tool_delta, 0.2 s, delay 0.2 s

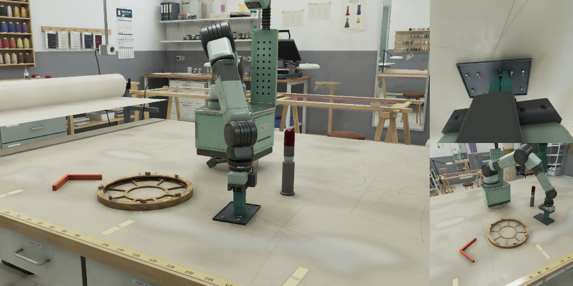R 69 450 1147, 0 100 0, -28 0 -96, 6. Camera 465, 0 22 98, 100 0 0

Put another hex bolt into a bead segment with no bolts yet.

R488487463501492510494
